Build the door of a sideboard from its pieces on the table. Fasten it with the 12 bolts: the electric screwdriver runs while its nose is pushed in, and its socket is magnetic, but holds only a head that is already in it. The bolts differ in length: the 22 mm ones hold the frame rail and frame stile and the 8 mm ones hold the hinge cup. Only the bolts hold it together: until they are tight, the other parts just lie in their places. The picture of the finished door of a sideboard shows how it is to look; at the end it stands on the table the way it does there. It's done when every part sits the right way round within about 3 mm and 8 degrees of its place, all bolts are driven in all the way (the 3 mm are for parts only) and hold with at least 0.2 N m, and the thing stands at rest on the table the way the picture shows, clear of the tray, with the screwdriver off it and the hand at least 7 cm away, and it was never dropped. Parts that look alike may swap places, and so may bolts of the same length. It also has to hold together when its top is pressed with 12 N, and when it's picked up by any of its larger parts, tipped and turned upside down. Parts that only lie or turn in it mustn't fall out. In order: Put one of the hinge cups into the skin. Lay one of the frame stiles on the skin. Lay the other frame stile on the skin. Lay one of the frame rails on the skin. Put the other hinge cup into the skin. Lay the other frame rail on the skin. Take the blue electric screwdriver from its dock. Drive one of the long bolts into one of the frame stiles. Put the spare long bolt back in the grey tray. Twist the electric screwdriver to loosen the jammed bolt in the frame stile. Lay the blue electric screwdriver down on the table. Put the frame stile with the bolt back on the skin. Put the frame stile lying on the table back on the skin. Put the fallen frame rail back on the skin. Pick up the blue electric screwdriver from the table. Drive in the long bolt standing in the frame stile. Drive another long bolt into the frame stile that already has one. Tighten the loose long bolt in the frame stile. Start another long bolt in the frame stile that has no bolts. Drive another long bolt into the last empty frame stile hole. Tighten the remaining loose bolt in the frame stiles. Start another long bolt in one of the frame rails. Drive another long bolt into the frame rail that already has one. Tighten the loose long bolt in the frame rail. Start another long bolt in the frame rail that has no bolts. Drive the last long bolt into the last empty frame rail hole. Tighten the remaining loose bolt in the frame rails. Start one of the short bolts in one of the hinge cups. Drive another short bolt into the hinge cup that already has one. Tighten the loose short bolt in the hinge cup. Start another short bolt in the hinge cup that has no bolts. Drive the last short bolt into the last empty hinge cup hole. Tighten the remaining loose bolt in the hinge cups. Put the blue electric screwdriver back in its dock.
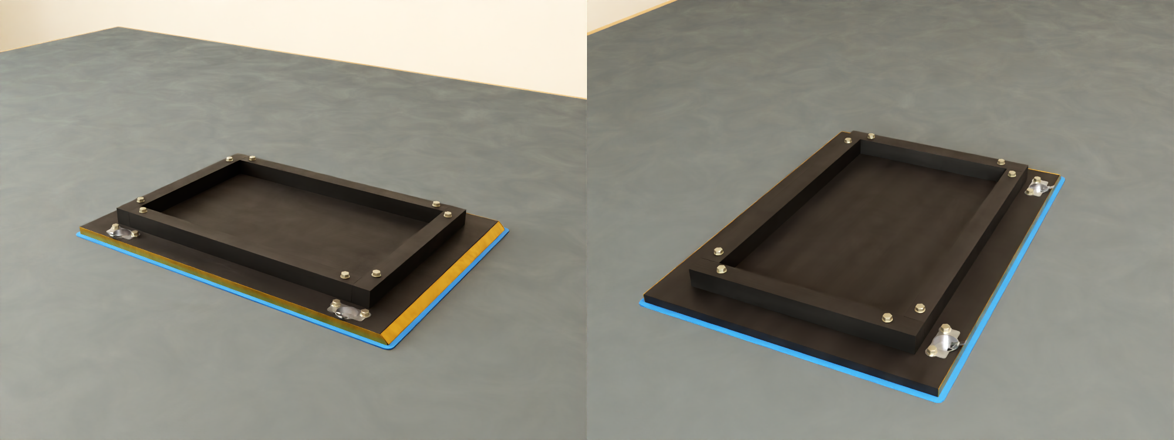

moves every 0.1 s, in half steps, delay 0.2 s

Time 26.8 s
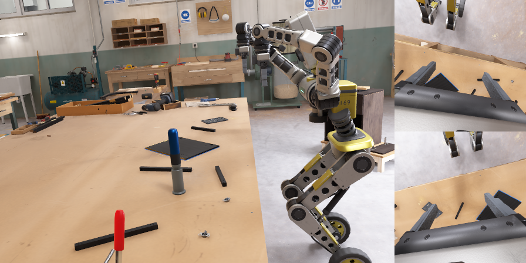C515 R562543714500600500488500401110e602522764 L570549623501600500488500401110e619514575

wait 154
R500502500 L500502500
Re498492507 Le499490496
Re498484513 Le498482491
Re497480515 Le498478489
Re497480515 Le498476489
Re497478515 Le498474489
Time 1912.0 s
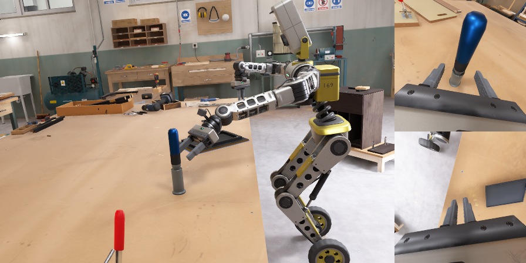C515 R565597795500600500409500459014e628555828 L482592539427549453446500584071e593551576

L543490529
L530494519
L514498509
hold
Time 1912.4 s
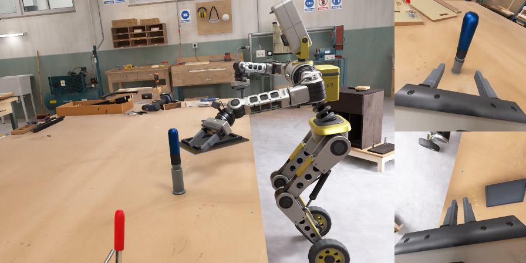C515 R565597795500600500409500459014e628555828 L494588547427549453446500584071e606551571

hold
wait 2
L501500502
hold
L500500500
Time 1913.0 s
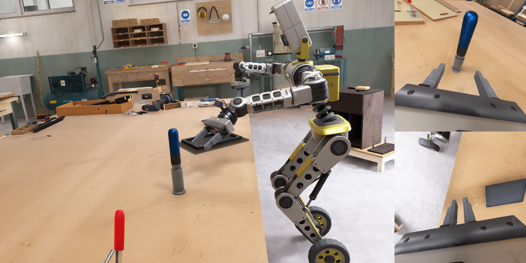C515 R565597795500600500409500459014e628555828 L496588548427549453446500584071e608551571

hold
hold
hold
hold
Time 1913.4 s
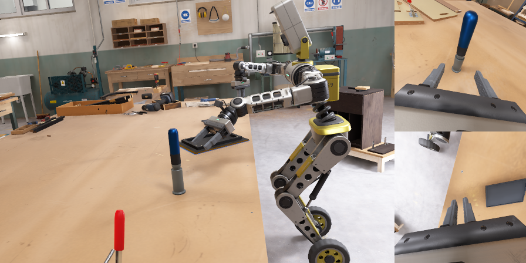C515 R565597795500600500409500459014e628555828 L496588548427549453446500584071e608551571

hold
hold
hold
hold
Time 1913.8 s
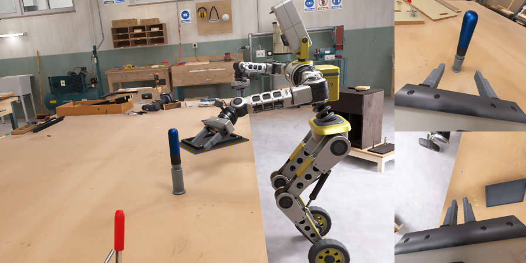C515 R565597795500600500409500459014e628555828 L496588548427549453446500584071e608551571

done
